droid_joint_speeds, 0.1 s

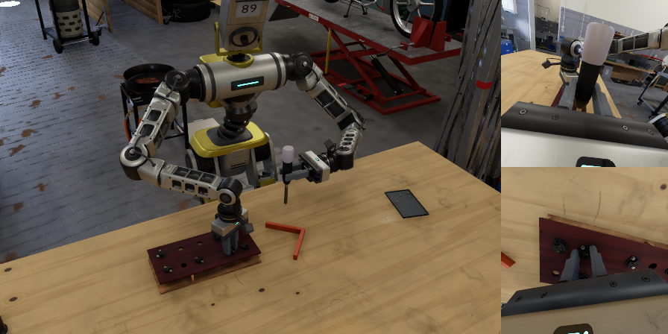R joints 59 44 -74 94 -112 86 22, 453 -212 819, -1 0 -100, 44 -90 -1, 21. L joints 29 38 -44 104 -51 47 -79, 400 -3 991, 0 -100 1, -100 0 0, 29. Torso joints 418. Base. Camera 1428 -606 1794, -76 36 -55, 42 91 0

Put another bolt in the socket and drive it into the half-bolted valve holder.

[0.03, -0.04, -0.03, -0.02, -0.01, 0.03, -0.11, 0.86, 0.00, 0.00, 0.00, 0.00, 0.00, 0.00, 0.00, 1.00, 0.000, 0.000, 0.000, 0.00]
